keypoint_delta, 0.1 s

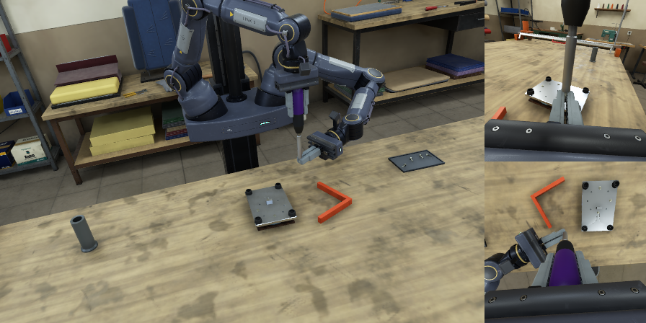R 110 408 960, 0 100 0, -97 0 -23, 32. L 117 572 963, -83 14 -55, -55 -1 83, 3. Base. Camera 688, -6 50 86, 99 12 0

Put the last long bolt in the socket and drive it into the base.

R499501500471500492533500507 L500499500502497497497497504 B500500500
